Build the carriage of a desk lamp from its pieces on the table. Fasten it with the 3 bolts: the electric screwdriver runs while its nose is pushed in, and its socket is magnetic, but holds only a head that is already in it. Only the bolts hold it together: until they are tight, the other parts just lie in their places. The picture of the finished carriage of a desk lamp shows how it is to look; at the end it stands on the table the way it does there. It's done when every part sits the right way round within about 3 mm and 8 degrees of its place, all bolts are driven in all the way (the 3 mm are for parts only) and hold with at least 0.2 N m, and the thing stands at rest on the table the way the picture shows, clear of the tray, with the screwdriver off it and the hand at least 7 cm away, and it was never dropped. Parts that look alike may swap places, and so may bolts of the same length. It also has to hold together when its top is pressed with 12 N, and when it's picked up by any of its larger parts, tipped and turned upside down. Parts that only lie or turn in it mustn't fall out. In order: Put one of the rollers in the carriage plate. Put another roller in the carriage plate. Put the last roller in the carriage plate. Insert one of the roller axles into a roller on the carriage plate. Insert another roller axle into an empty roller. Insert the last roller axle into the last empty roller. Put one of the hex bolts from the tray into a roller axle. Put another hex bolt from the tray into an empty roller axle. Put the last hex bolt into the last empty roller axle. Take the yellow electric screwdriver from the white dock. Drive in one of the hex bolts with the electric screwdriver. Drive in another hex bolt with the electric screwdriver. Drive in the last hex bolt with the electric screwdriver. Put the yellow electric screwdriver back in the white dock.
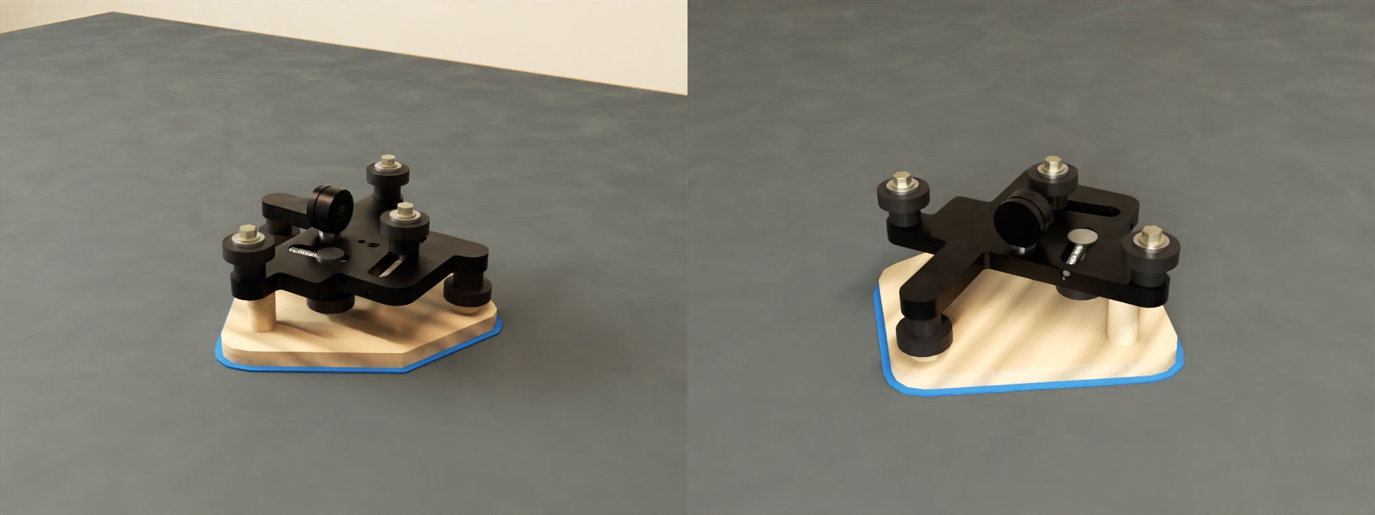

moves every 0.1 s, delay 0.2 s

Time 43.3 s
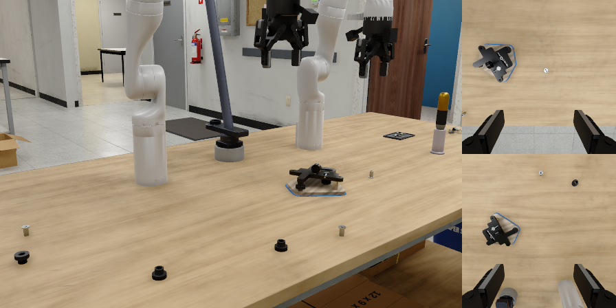C515 R530523521500600499421500438085e453436541 L599534575500600500578500562086e592436652

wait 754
R500502498500501500460 L498500498499499501460
R500509493500504500460 L494500494498498503460
R499517486500509500460 L487500489497495505460
R499525479500514500460 L479500482495492508460
R500530473500517500463 L474500477493490511482
R499533471500518500500 L472500474492489513500
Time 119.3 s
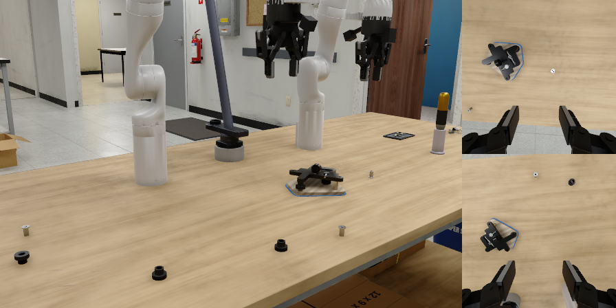C515 R530528517500600499416500446052e454437540 L595534572495600496574506566043e593436651

R498534472500519500500 L472499473492489514500
R498535471500519499500 L470498472492489514500
R498535470500519499500 L470499472493489515500
R497534470499520500500 L469499473494490516500
R496535470499520500500 L470498473494490516500
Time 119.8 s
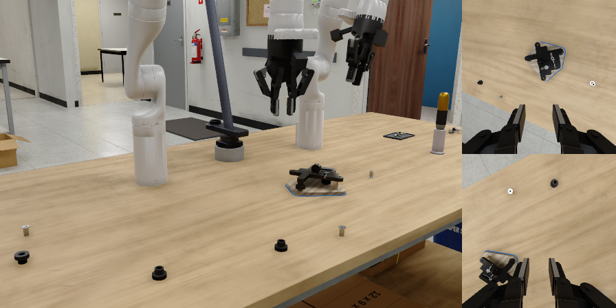C515 R529547501500600500402500478026e459441530 L579534557475595480555532577037e595437649

R496536471499519499500 L470498474494490516500
R497536471499519499500 L471498474495490516500
R498536471500519500500 L472498474495490517500
R498536471500519500500 L471498475495491517500
R498536471499519500500 L471498475496491517500
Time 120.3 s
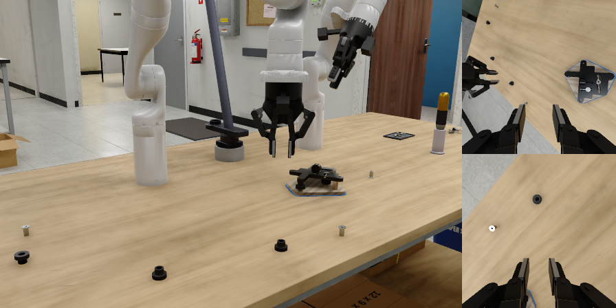C515 R527566485500600500401500515026e465448518 L563533543454582465528551581037e600439645

R499535470499519499500 L471497475496492518500
R499535469499519499500 L471498475497492518500
R498534471499518500500 L473498476497493516500
R500531478500514500500 L477498480498495514500e520517481
R500526485500510500500 L484499485498496511500
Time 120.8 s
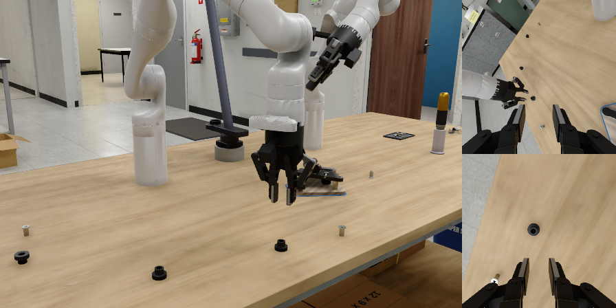C515 R526586469500600500413500549026e472459506 L547532529438562452498560580037e610445637

R500518491499505500500 L489500489498497507500
R501512496499502499500 L493500493499498505500
R500508499 L495500496
R499505500 L496500498499499502500
R500501499 L497500499
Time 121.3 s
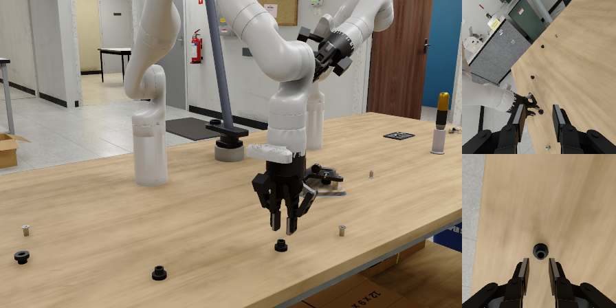C515 R526597463500600500420500560026e477467499 L540532523433552447485560578037e618452629

hold
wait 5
R500500500
hold
R500503501
R499509501
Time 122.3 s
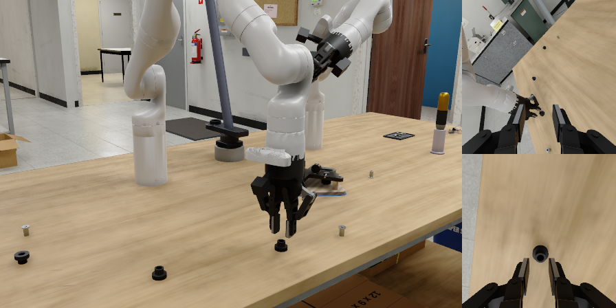C515 R526598463500600500420500560026e477467499 L540532522432550446484561578037e620453629

R499513501
R499511501
R500507501
R499505500
hold
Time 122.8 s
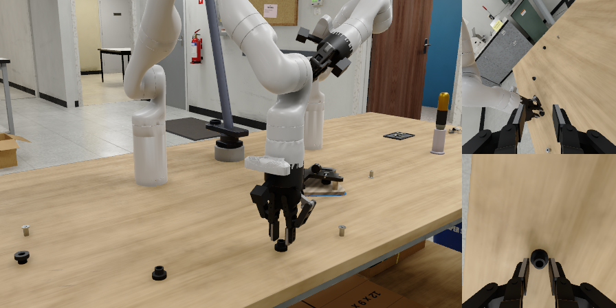C515 R526602463500600500420500560026e478469497 L540532522432550446484561578037e620453629

R500501499
R500500499500500500474
hold
hold
hold
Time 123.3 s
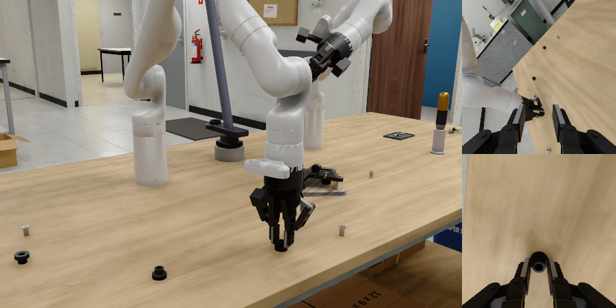C515 R526603463500600500420500560015e478470497 L540532522432550446484561578037e620453629

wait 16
R500497500
R500488500
R500476500500501499500
R501462502502502498500
R501454506504503495500
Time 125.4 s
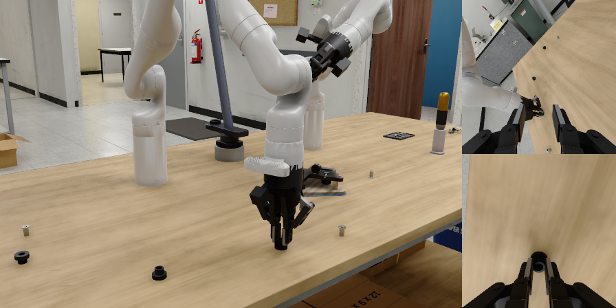C515 R525601463500600500420500560015e477469498 L540532522432550446484561578037e620453629

R502452509508506491500
R502459512511508488500
R502467514513508487500
R502473516513508487500
R501480515514508487500
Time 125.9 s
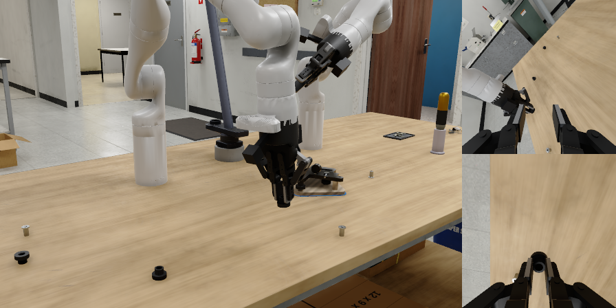C515 R526579467512599509426503567015e464459502 L540532522432550446484561578037e620453629

R501483514514508487500
R500486514515508488500
R500488515515508488500
R500490515516508488500
R501490515516507488500
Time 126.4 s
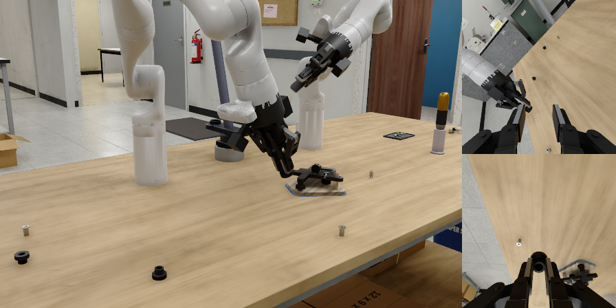C515 R527568475536589528437501578015e447459500 L540532522432550446484561577037e620453629

R501491515516506489500
R501492515516506489500
R501491514517506489500
R501491514517506489500
R501491514517505490500
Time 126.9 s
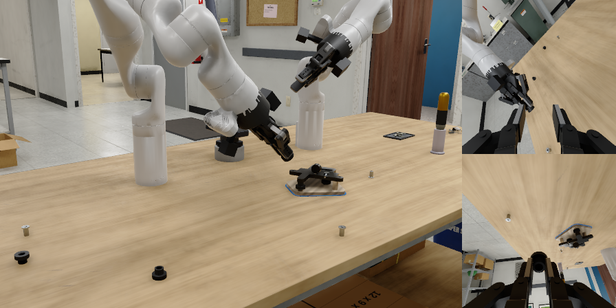C515 R527562483557570544447490584015e433465494 L540532522432550446484561578037e620453629

R500490514517505490500
R500490515517504491500
R500490514517503491500
R501489515518502490500
R500490514518503491500
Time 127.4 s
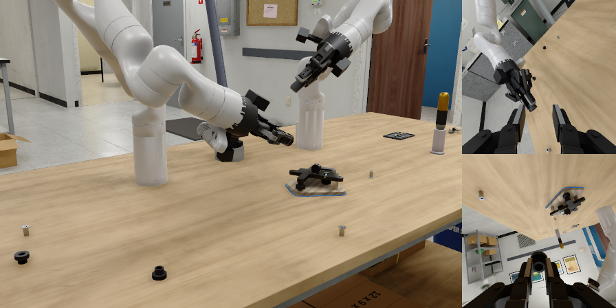C515 R527557491572542555452473583015e420477487 L540532522432550446484561578037e620453629

R500490515518502491500
R500489514517502491500e488530488
R499490514517501491500
R499490514518500491500
R500490513518499491500
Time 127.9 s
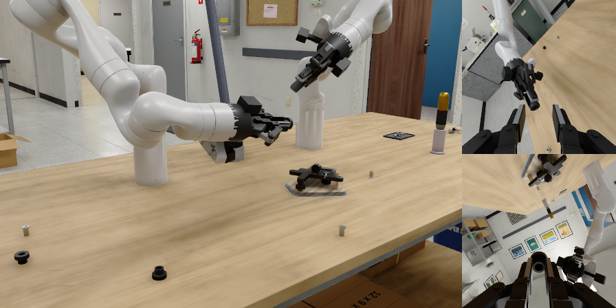C515 R528551499578510561449455573015e412492480 L540532522432550446484561578037e620453629

R501489513517499491500
R501489514517498491500
R501491513518498491500
R500491514518497491500
R500491512516497492500
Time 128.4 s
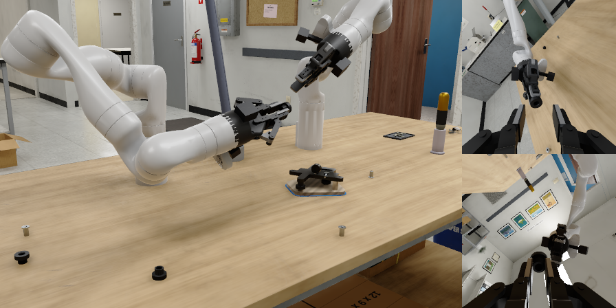C515 R528545506577478560440442556015e409511474 L540532522432550446484561578037e620453629

R501490512513497493500
R503491511509498495500
R506492509506499497500
R507494507503499498500
R506496506
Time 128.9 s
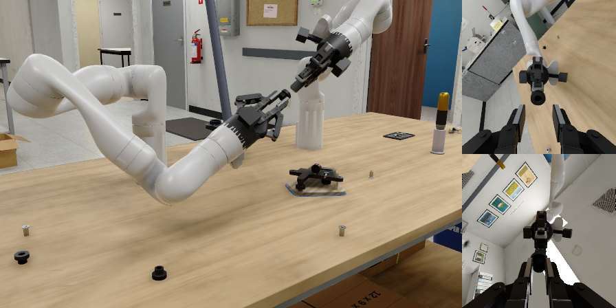C515 R528540513569453554430439536015e411529470 L540532522432550446484561578037e619453629

R504497503
hold
hold
hold
hold
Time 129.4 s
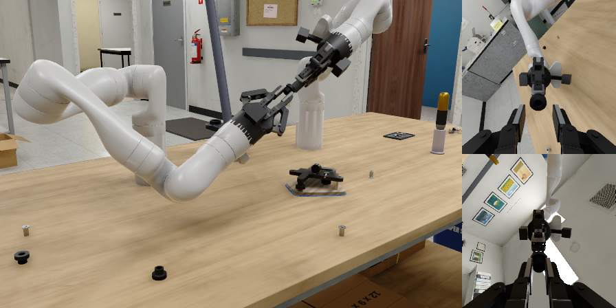C515 R531538515568450554428439534015e413531469 L540532522432550446484561578037e620453629

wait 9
L499500499
L496502497
L493504495
L493505494
L494504494
L495504496
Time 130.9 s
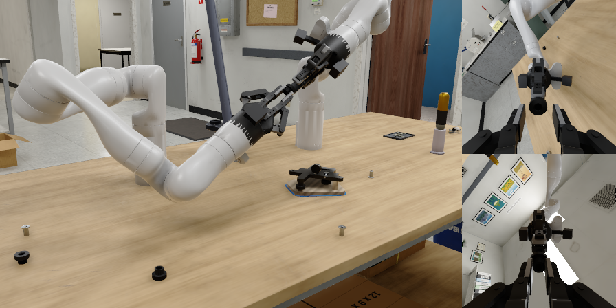C515 R531538515568450554428439534015e413531469 L538533521432550446484561578037e619454627

L495503498
hold
L498501499
hold
hold
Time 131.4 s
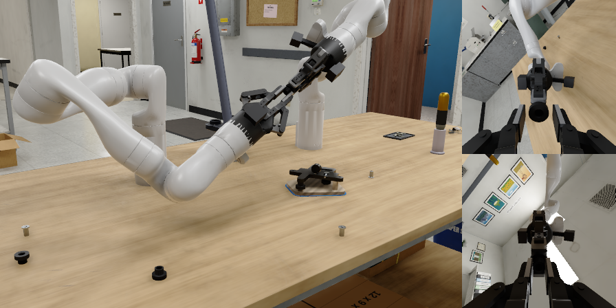C515 R531538515568450554428439534015e413531469 L536534519432550446484561578037e619455624

L501500500500500500464
hold
hold
hold
hold
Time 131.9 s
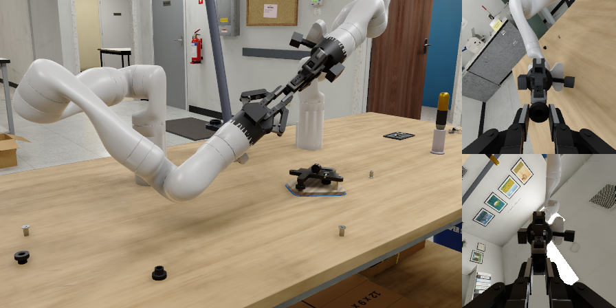C515 R531538515568450554428439534015e413531469 L535535519432550446484561577025e619456623

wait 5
R500500500500501500514
R500500500500500500511
R500500500500500500500
hold
hold
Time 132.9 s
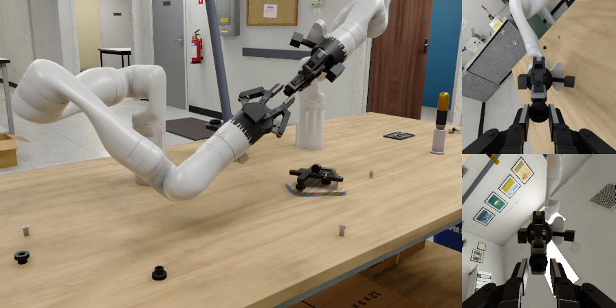C515 R531538515568450554429439534029e413531469 L536535519432550446484561578025e619456624

hold
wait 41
R497503498
R490508493
R483513485498500503500
R479518478494500508500
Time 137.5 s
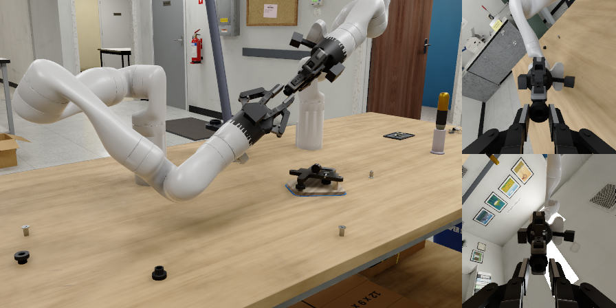C515 R531538515568450554429439534026e413531469 L535535519432550446484561578025e619456623

R479519475491500511500 L503499503
R481518476489500514500 L509498507501500499500
R482516478488499515500 L515503511504500495500
R482516477488500516500 L520513514507500491500
R483517476488500516500 L520523515509500488500
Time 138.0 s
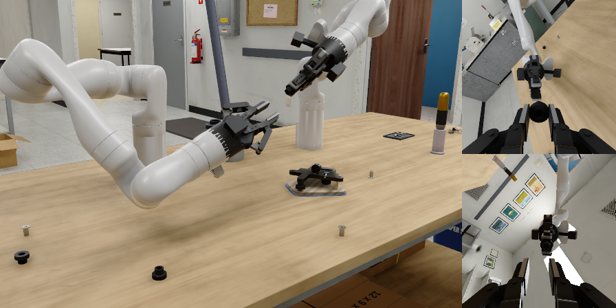C515 R520547504575468558439433542026e405519473 L537534520433551446484561578025e619455625

R483516476488500515500 L522529515511500486500
R484516477488499515500 L521532515512501485500
R484517477488499516500 L521533515512500484500
R484517478488500516500 L520534515512500484500
R483517478488500515500 L520534515512500484500
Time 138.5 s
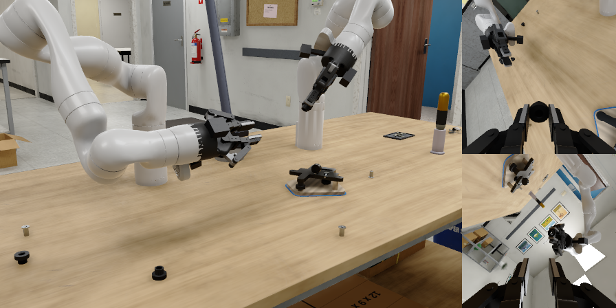C515 R511556491579503561458429557026e405499479 L548546528445572457496549587025e605447628

R483515477488500515500 L521534515512500484500
R483515476488500516500 L521533515512500484500
R482516475488500516500 L520533515512500484500
R481516477488499516500 L519532515512500484500
R481516477488499516500 L519533515512500484500
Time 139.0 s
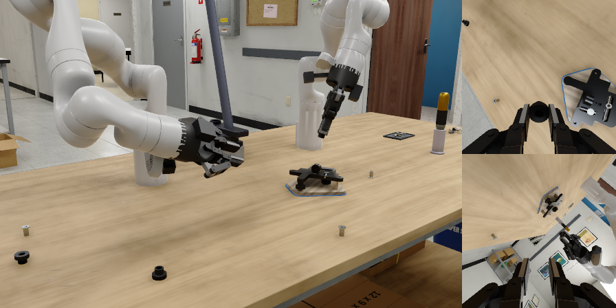C515 R501565478573538556478435573026e411484485 L560564536468591475506528596025e592447621

R482516476488500516500 L519533515511500484500e471512477
R482517476488500516500 L517532513510500486500
R482516477487500516500 L513528510507500489500
R482516477488500516500 L509523507505500493500
R481516476488500516500 L504517504503501496500
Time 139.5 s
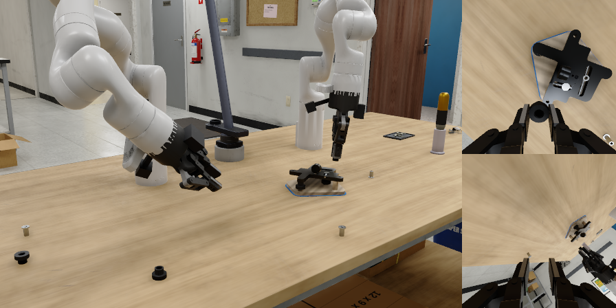C515 R491574465557569545495448586026e420474489 L570581544494600495511506599025e580452610

R482516476488500516500 L502511502
R482515476487500516500 L500508501
R482516476488500516500 L499505501
R482516477488500516500
R482516477488500516500
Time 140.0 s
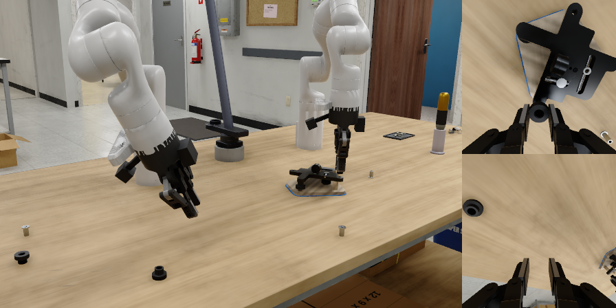C515 R481583452534590527507469595026e431467492 L573589547501600500511500599025e577456604

R481515477488500516500
R483516479489499514500
R488515483491499511500
R492515490494500508500
R495514495496500505500
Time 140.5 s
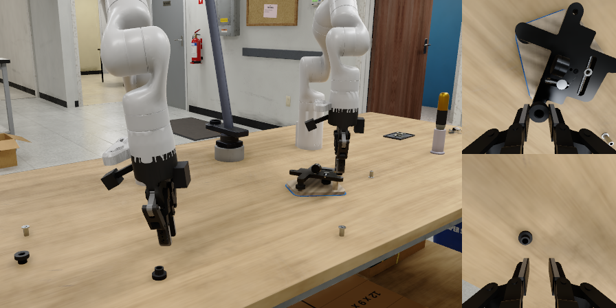C515 R471591439508599507512492599026e444464494 L572590547501600500512500599025e577456604

R497512498498500503500
R499508500
R500505501
hold
hold
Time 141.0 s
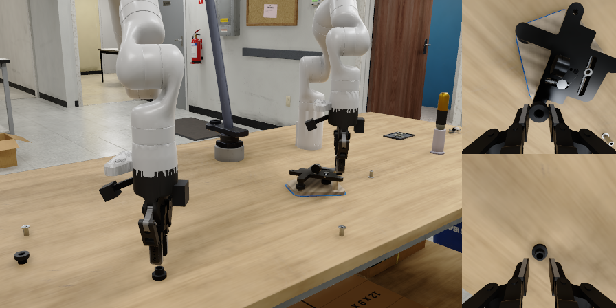C515 R469597436500600500512500599026e449466492 L572590547501600500511500599025e577456604

hold
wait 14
L500502500
L500503500
L501504500
L501503500
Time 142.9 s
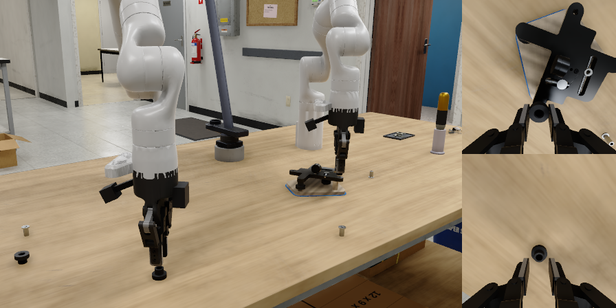C515 R469597436499600500512500599026e449466492 L572590546501600500511500599025e577456604

L500503500
L500502500500500500514
L500502500500500500511
hold
hold
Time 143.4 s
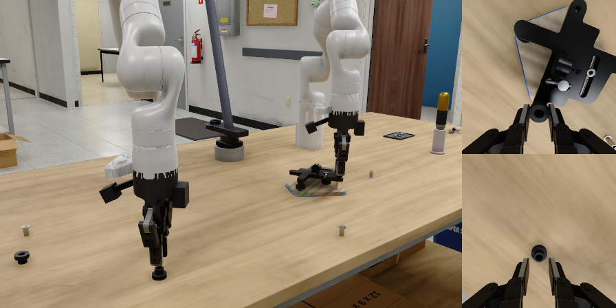C515 R469598436499600500512500599026e449466492 L573592546501600500511500599025e577457603

hold
hold
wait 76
R500502500
R499508501
R499512501
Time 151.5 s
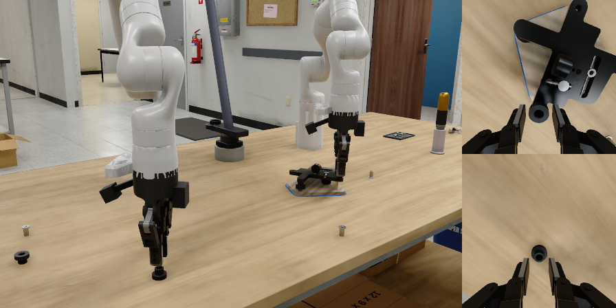C515 R469598436500600500512500599026e449466492 L573592546501600500511500599036e577457603

R499512500
R500507499
R500506500
hold
R500501500
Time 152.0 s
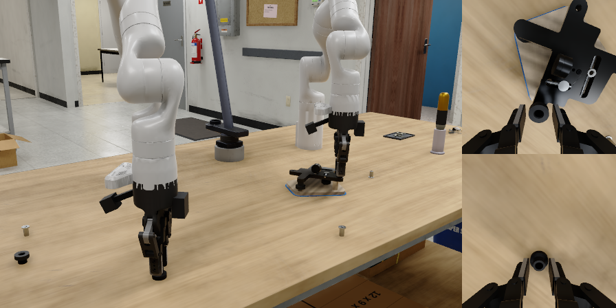C515 R468603436499600501512500599026e449469490 L573592546501600500511500599036e577457603

R500500500499500500474
hold
R500499500500500500500
R500500500
hold
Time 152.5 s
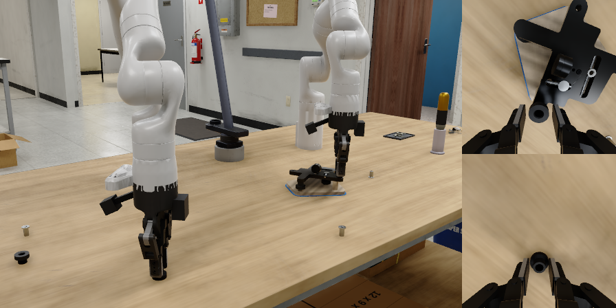C515 R468603436499600500512500599021e449469490 L573592546501600500511500599036e577457603

hold
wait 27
R500499500 L500498500
R500491501 L500491500
R501480501501500499500 L499481498499500501500
R507467506503500495500 L494471494496500505500
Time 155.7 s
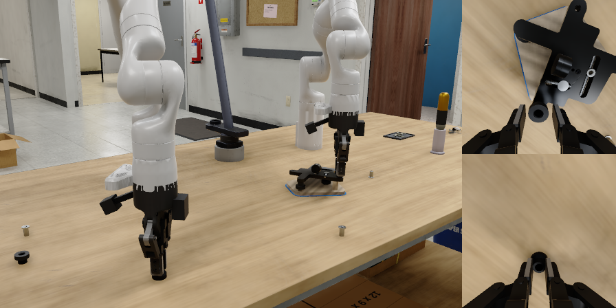C515 R468603436499600500512500599015e449469490 L573591547501600500511500599036e577457603

R512463514507500491500 L489464490493500510500
R516466520510500487500 L485462488491500513500
R518472523512500485500 L482462487489500515500e520485527
R520479525512500484500 L480464487489500516500
R521482525512500484500 L481464486489500516500
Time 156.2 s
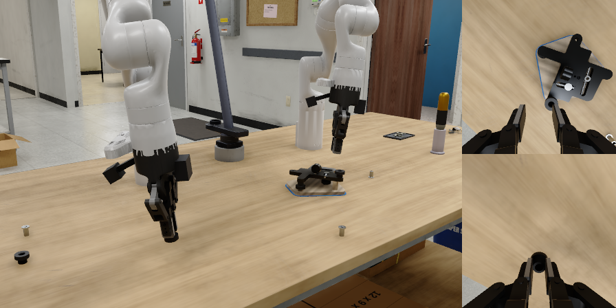C515 R473586443513599511511488599015e442463495 L567574542486598488511513599036e583450613

R520485525513500483500 L481466486489500516500
R520485525513500483500 L481466486488500516500
R520485526513500484500 L481467487488500516500
R521484526513500484500 L482467487488500516500
R521484525513500483500 L482466487488500516500
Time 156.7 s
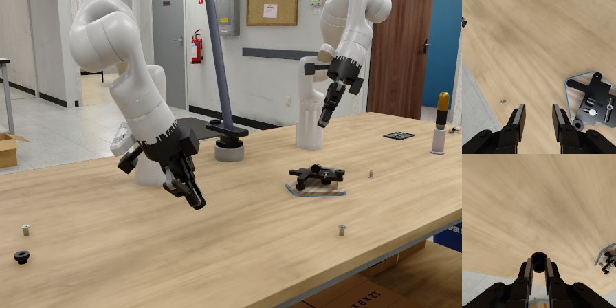C515 R484577457540586531504464593015e429465494 L557556535460586468504536593036e594445625

R521485525513500483500 L482466486488500516500
R520486525513500484500 L482467487489500516500
R520485524513500484500 L482468488489500516500e529509504
R519485524513500484500 L484474489491500513500
R519485525512500484500 L486482489493500510500
